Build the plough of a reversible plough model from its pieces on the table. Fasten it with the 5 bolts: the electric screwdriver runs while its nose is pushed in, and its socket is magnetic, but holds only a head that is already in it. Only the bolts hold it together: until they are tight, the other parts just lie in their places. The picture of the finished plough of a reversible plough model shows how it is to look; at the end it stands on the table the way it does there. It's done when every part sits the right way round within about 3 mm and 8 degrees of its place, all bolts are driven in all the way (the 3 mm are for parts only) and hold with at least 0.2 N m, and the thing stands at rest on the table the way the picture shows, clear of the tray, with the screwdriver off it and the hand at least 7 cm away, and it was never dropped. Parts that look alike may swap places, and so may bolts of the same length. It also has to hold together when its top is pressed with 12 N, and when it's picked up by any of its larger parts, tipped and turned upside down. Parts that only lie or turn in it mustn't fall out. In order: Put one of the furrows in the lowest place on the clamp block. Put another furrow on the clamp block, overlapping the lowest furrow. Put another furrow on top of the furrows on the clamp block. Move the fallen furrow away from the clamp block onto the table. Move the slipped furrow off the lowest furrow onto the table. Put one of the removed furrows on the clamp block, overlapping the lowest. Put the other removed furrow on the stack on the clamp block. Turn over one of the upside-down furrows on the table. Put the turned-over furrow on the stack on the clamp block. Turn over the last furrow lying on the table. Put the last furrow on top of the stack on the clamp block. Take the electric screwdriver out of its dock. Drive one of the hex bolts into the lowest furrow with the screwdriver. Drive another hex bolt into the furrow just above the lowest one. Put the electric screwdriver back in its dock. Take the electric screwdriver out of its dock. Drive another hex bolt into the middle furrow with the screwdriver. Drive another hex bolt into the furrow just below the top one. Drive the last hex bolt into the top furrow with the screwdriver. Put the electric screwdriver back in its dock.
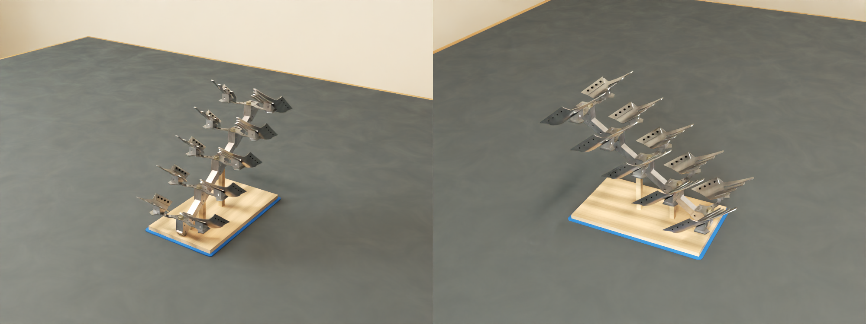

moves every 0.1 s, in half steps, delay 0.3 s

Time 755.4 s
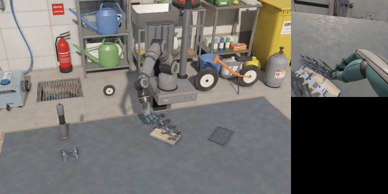C531 R516743591553585499470518406000t513535605i518545606m504544605e521671687

R500500500495500495500
R498502501494500493500m500498499
hold
R498502501496500495500
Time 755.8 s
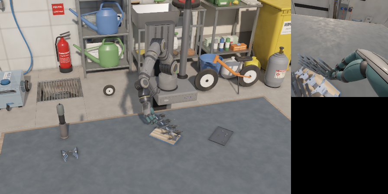C531 R516743591553585496470514406000t513535605i518545606m504544605e520670688

R500502500497500497500
Ri499492497
hold
hold
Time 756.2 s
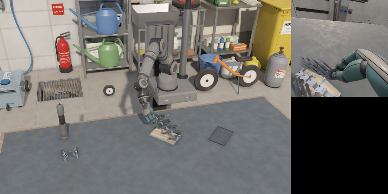C531 R516743591555583494470513405000t513535605i518545606m503545605e519670689

hold
hold
hold
hold
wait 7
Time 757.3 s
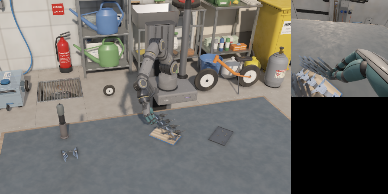C531 R516743591556582493470512405000t513536605i518545606m503545605e518670689

hold
hold
hold
hold
hold
hold
hold
Rm500498500
hold
hold
Rm500498499
hold
hold
hold
hold
hold
hold
hold
hold
hold
hold
Rt499509497
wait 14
Rm500497499
hold
hold
hold
hold
hold
hold
hold
hold
hold
hold
Rm501497498
hold
hold
hold
Rm500498499
